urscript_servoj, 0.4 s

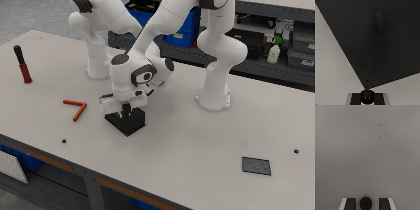R joints 27 34 43 133 -36 70 11, 193 -24 804, 0 -64 -77, -100 0 0, 28. L joints 22 14 15 136 -5 31 85, 464 53 885, -1 -1 -100, -70 71 0, 16. Camera 1275 567 1697, -71 -31 -63, -41 91 1
servoj([0.4751, 0.5968, 0.7586, 2.3135, -0.6229, 1.2209, 0.1950]) # right
rq_move(165) # right
servoj([0.3796, 0.2473, 0.2576, 2.3686, -0.0874, 0.5454, 1.4840]) # left
rq_move(203) # left

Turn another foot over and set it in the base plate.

servoj([0.4743, 0.5953, 0.7592, 2.3143, -0.6224, 1.2200, 0.1940]) # right
servoj([0.3901, 0.2732, 0.2474, 2.3697, -0.1111, 0.5162, 1.5019]) # left
rq_move(254) # left
